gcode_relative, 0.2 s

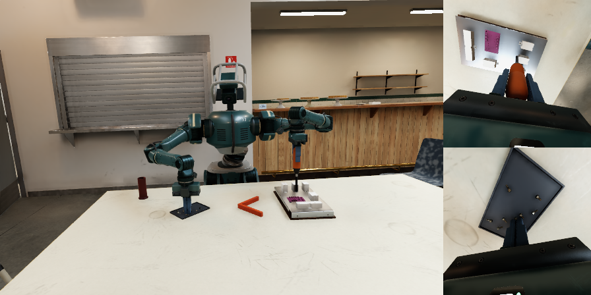R 531 -243 15, 0 0 -100, 11 99 0, 2. L 428 261 193, 0 0 -100, -100 5 0, 34. Base. Camera 1565 -147 467, -98 6 -18, 6 100 -4

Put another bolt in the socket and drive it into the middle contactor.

T1 G91 G1 X0.0 Y0.0 Z0.0 A0.0 B0.0 C0.0 S0.0
T2 G91 G1 X0.0 Y0.0 Z0.0 A0.0 B0.0 C0.0 S0.4
